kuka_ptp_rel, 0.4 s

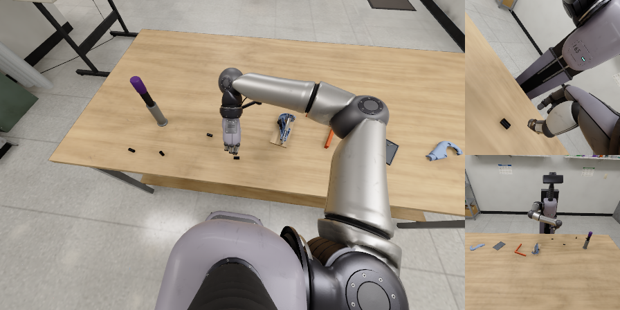R joints 97 17 81 91 -49 -98 -113, 361 35 112, 0 0 -100, -99 -11 0, 13, tips 13 22 105, 13 57 106, 6 37 62, -9 34 55. Torso joints 679. Base. Head 8 64. Camera 112 8 570, 43 6 -90, 14 -99 0

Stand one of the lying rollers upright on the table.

PTP_REL {A1 -1.09, A2 -0.26, A3 -1.10, A4 -0.21, A5 -1.09, A6 1.22, A7 -0.74}
GRIP(13.5)
SET_thumb({thumb_x 0.1, thumb_y -1.2, thumb_z 0.0})
